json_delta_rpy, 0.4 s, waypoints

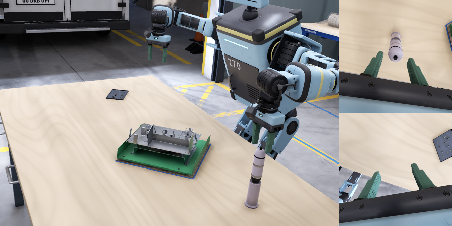R 381 -331 1032, 1 0 -100, 60 -80 0, 69. L 437 557 991, -1 0 -100, 0 -100 0, 54. Base. Camera 1234 1381 1546, -44 -81 -39, -89 46 6

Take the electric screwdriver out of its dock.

{"right": {"position": {"x": -0.2, "y": -0.2, "z": 0.2}}, "left": {"position": {"x": -0.2, "y": -2.1, "z": -70.2}}}
